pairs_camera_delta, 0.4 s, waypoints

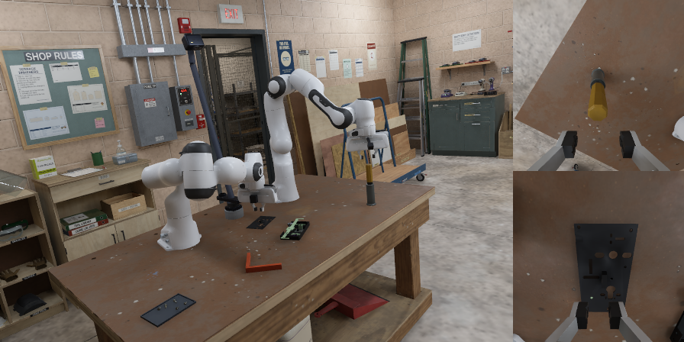R 10 187 1834, 10 97 21, 91 0 -42, 22. L 555 -74 1845, 13 97 21, -99 10 13, 46. Camera 643, -13 -97 -21

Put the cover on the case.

R: position x=+13 y=+55 z=+5 | L: position x=+0 y=+0 z=+0
